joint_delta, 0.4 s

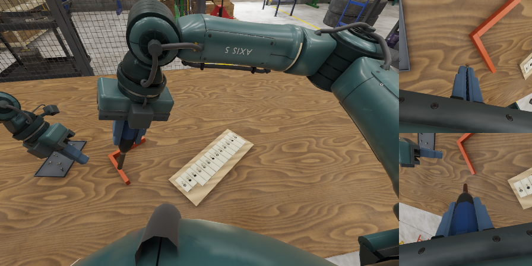R joints 94 16 -79 108 -87 75 -101, 368 90 230, 6 42 -91, 26 -88 -39, 28. L joints 93 62 -107 94 -65 67 7, 458 271 73, -6 -42 -90, -26 -87 42, 2. Torso joints 321. Base. Camera 109 -14 490, 68 -12 -72, -17 -99 0

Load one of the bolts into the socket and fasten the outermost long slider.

R498501498502497498500472 L449528539552555464234498 T503 B500500500
